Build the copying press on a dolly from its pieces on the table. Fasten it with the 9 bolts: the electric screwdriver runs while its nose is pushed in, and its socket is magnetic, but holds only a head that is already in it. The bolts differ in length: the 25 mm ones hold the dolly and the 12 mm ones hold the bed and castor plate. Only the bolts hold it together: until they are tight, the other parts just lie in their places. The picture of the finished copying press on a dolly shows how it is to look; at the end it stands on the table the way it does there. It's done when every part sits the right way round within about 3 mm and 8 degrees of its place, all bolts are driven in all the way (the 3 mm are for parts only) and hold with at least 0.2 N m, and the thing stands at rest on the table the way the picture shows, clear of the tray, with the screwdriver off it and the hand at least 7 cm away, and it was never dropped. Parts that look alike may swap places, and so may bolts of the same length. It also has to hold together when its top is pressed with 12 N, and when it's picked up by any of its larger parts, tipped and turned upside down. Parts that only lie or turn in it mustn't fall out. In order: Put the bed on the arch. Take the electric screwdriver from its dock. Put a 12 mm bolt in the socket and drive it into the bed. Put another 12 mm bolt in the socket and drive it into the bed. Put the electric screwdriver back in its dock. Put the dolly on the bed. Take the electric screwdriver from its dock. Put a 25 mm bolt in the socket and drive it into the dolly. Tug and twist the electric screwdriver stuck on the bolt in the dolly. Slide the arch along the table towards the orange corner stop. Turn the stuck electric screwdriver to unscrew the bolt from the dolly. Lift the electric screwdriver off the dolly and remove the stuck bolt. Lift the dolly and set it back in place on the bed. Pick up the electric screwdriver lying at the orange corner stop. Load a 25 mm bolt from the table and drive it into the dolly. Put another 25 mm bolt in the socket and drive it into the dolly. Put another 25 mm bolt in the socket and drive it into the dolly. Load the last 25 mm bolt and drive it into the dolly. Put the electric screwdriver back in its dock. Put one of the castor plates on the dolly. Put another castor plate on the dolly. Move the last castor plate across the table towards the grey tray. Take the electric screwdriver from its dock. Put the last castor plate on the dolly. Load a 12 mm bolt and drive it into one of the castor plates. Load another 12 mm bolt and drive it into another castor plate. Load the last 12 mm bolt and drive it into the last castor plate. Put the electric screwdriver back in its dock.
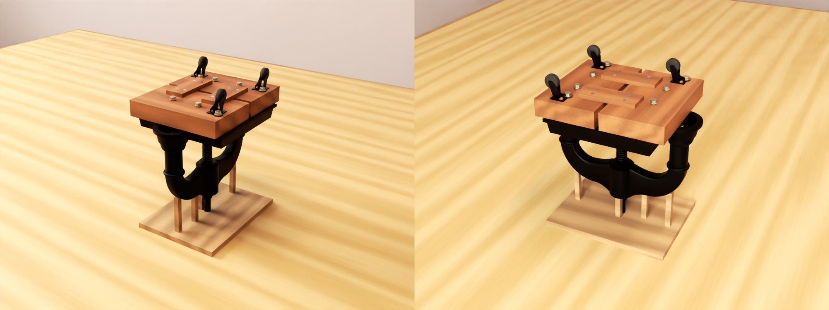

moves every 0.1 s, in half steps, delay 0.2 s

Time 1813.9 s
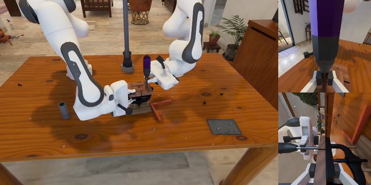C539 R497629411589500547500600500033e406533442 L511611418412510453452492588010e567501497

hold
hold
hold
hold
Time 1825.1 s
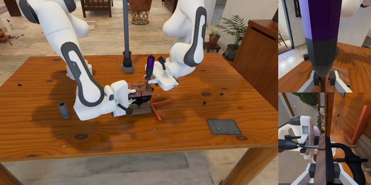C539 R497629411589500546500600500034e407533442 L511611418412503453453491588026e569502493

hold
L497500500500504500500
L497500500499514501500
L500500500497526503500
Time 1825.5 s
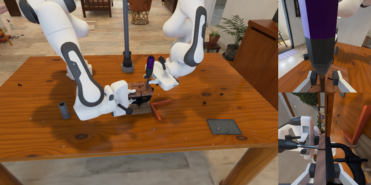C539 R497629411589500546500600500033e406533442 L511611418411504454454491588029e569502493

L501500501497538503500
L500500503496550504500
L500500503496554504500
L501500504496554504500
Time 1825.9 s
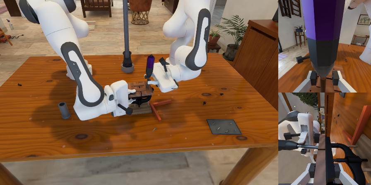C539 R497629411589500546500600500033e406533442 L511611418403501474474492596029e573504488

L501500504494554503500e531534446
L500500503494554503500
L500500503496554504500
L501500504496554504500
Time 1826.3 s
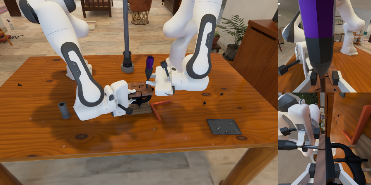C539 R497629411589500546500600500033e406533442 L511611419401498514514495599029e579510476

L503500503496554504500
L501498501496554504500
L501500501496554504500
L503500503496554504500
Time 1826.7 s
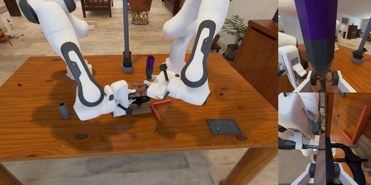C539 R497629411589500546500600500033e407533442 L511611420415497552552499585029e582519465

L501500504496554504500
L501500501497550503500
L501500501497540503500
L501500501497528503500
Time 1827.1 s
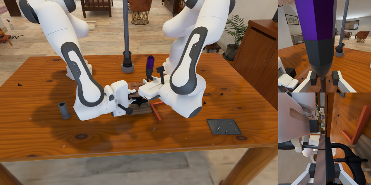C539 R497629411589500546500600500033e407533442 L512611420445498583583503555029e579532453

L499498501499514501500
L497498500500504500470
hold
hold
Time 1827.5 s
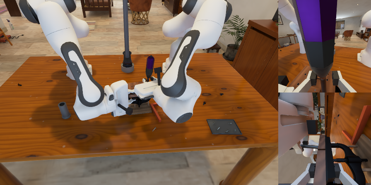C539 R497629411589500546500600500033e407533442 L513611420456499590590504544029e577536451

hold
hold
hold
L503500497500498500500
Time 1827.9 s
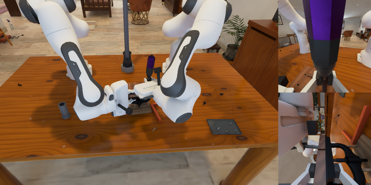C539 R497629411589500546500600500034e406533442 L512611421456498590590504544010e577536450

L501500499500492500500
L503502497497484500500
L501500496497474500500
L501500496499466499500
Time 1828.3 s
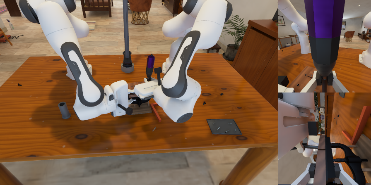C539 R497629411589500546500600500034e407533442 L512611421453497588588504547011e577535451

L501498499499462499500
L503498497499462499500
L501498499500464497500
L503498497500466497500
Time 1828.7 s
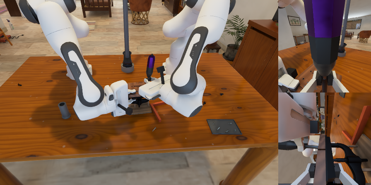C539 R497629410589500546500600500034e406533442 L512611421430497571571505570011e581527457

L504498499499464499500
L504500499499464499500
L504500499500464497500
L504500499500464497500
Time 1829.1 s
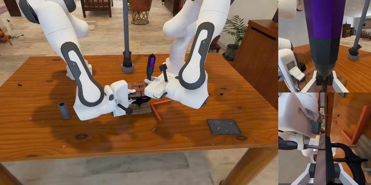C539 R497629411589500546500600500033e406533442 L511611420416497554553505584011e582522462

L504500501500464497500
L504500499500464497500
L501500501501464499500
L504500501501464499500
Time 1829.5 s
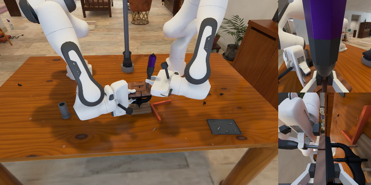C539 R497629411589501546499600500034e407532442 L511611420404497529529505596011e582515469

L504500501500464497500
L504500501501464496500
L503500503501464499500
L503500503501464499500
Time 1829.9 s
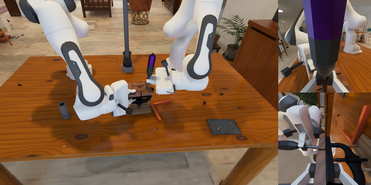C539 R497629411589501546499600500033e407532442 L511611419400497503503505600011e580510476

L501500501501464499500
L503500503501464499500
L503500503501464499500
L503500503501468499500
